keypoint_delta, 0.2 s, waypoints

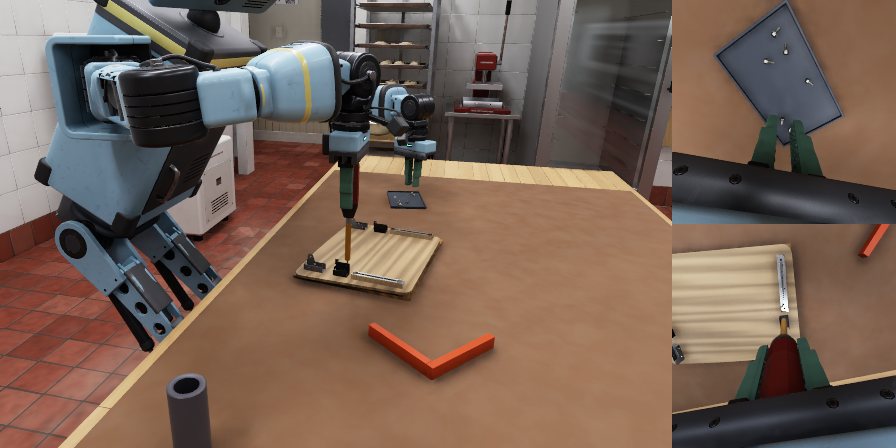R 27 261 838, 0 100 -1, -23 -1 -97, 30. L 223 378 1381, 0 100 0, -69 0 72, 16. Base. Camera 426, 1 35 94, 100 -2 0

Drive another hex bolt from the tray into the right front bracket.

R500499500493500471507500530 L499508501501500500501500500 B500500500
